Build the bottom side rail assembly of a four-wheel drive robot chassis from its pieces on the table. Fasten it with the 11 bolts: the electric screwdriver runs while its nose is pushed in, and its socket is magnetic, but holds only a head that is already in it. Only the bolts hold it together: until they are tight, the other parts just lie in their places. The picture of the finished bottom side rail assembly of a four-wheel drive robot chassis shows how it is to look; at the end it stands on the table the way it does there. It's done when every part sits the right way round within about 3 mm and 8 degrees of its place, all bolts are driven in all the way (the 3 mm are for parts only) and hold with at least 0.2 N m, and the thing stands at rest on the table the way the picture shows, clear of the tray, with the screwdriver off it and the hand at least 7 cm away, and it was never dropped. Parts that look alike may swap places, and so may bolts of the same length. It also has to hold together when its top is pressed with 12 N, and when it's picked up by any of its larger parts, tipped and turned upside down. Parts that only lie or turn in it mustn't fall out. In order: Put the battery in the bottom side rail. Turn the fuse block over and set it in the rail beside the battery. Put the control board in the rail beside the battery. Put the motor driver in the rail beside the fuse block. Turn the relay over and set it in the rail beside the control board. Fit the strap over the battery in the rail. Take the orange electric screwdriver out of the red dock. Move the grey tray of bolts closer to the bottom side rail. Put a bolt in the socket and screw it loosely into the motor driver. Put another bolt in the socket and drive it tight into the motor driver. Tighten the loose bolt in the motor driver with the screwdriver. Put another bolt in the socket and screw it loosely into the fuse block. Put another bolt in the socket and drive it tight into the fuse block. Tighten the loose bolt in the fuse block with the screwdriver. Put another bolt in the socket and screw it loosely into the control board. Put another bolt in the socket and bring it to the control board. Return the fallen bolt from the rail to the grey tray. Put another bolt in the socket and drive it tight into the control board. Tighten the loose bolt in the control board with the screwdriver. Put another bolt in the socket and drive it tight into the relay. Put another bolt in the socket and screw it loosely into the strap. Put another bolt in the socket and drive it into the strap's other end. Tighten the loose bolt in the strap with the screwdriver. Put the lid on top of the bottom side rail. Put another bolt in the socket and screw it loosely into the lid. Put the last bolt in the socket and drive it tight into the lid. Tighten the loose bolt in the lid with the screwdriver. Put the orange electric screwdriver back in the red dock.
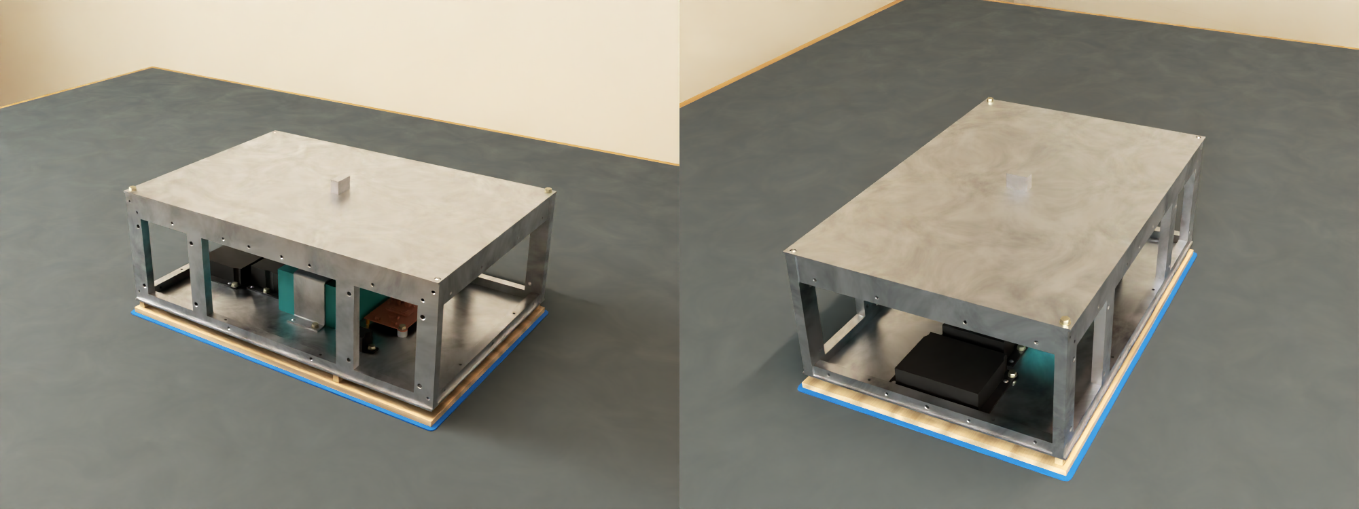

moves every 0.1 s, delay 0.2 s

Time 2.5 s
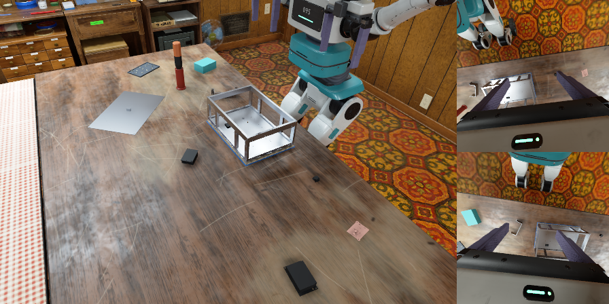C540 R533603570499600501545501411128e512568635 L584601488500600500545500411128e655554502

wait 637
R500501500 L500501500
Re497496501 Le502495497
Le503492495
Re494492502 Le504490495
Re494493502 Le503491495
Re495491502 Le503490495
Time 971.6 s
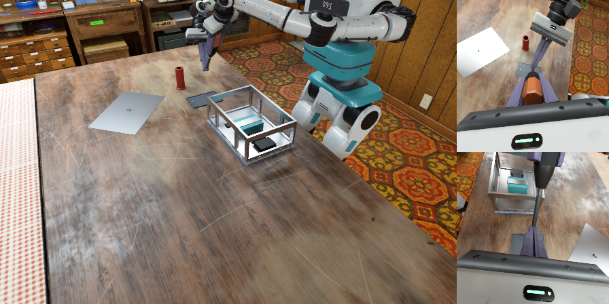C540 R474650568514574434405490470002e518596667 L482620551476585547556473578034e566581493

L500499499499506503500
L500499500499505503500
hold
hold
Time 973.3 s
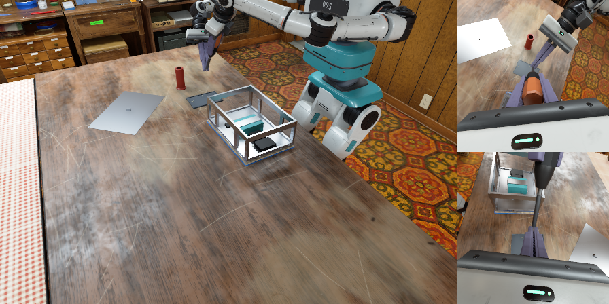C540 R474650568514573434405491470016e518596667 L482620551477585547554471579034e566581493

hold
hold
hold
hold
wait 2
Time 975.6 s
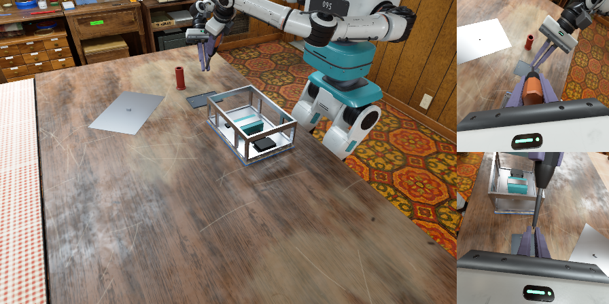C540 R474650568514573434405490470010e518596667 L482620551476585547554471579034e566581493

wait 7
R500499501 L501496498
R500497503e501495502 L503492496
R499496507502501500500 L506491487497500499500
R498496510505502500500 L510493476494500497500
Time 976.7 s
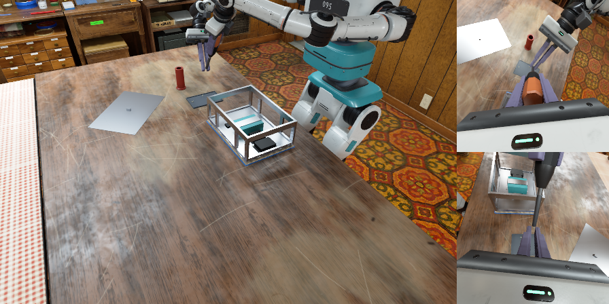C540 R474650568514573434405491470010e518596667 L482620551476585547554471579034e566581493

R497506508510504499500 L514497466492500496500
R496518504516506497500 L517499458489500495500
R495526502521509497500 L519500453488500494500
R494531502525511498500 L519499452487501493500
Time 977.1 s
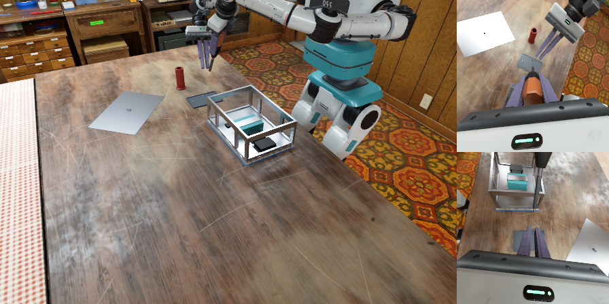C540 R473650571512578439404494472010e517593667 L486617541479589540553476581034e568577489

R493533503526512499500 L521499453487501493500
R492532504526513500500 L522500452487500493500
R493528504524513501500 L522501451487500494500
R495524503521511502500 L521501452488501494500
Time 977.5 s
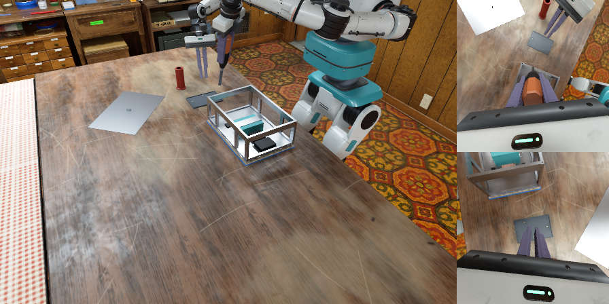C540 R470663572509594468401505487010e511591653 L494618521489597522552487584034e572572484

R496520502517509503500 L518508459489501494500
R496516502513507503500 L514518469492500495500
R497511501509505502500 L509528482495500497500
R498507501506503501500 L505534493
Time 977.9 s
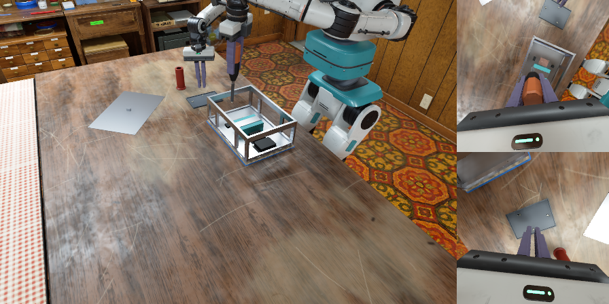C540 R468675573503600500400503507010e507592634 L503621499498600503552499585034e576571477

R499504500503501501500 L502536500
L500535502
L500532502
L501528501
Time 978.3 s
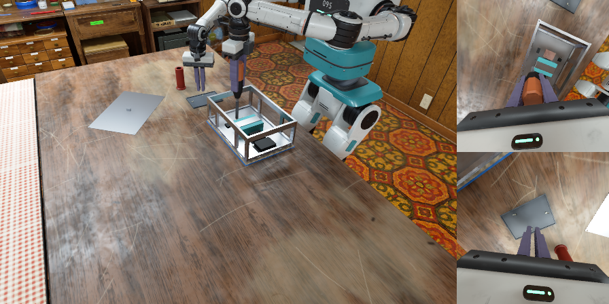C540 R466677574502600508401501511010e507592630 L505634496500600500552500585034e577576474

L501521500
L500514500
L499507500
hold
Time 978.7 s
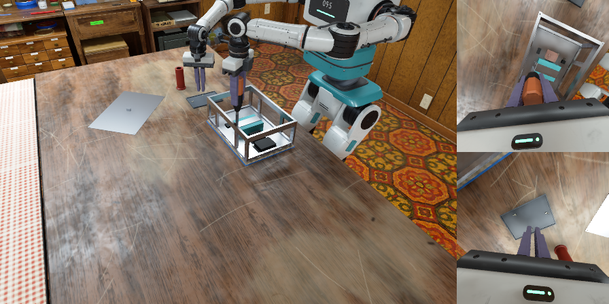C540 R467678574502600508401501511010e507593630 L505648496500600500552500585034e578584473

hold
hold
hold
hold
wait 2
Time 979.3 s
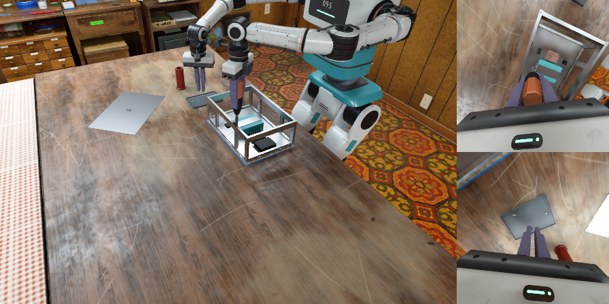C540 R467678574502600508401501511010e507593630 L505649496500600500552500585034e577584473

hold
hold
hold
hold
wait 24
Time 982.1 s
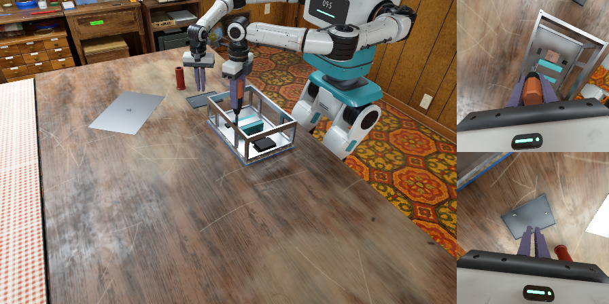C540 R467678574502600508401501511010e507593630 L505649496500600500552500585034e577584473

hold
hold
hold
hold
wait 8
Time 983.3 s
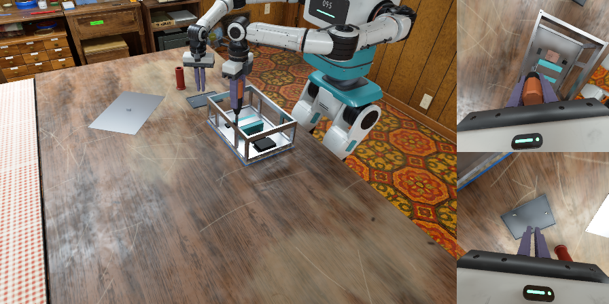C540 R467678574502600508401501511010e507593630 L505649496500600500552500585034e577584473

hold
hold
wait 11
R501501500 L501499501
R501502500 L502500501
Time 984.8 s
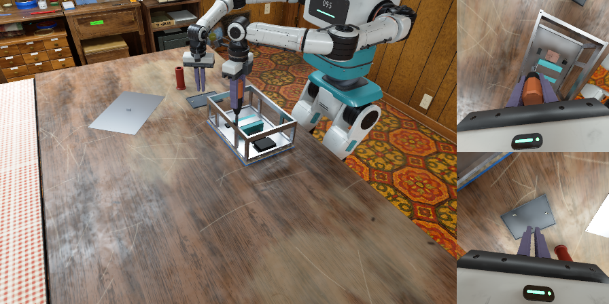C540 R467678574502600508401501511010e507593630 L505649496500600500552500585034e577584473

R501504501 L502501500
R501506501 L501502500
R501509501500499500500 L500501501
R501511501e500502499 L499500501
